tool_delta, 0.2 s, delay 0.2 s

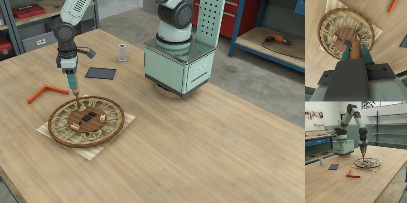R -300 617 905, 0 100 0, -13 0 99, 34. Camera 791, 1 62 79, 100 -2 0

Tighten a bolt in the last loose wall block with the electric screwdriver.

R500500503500500500466
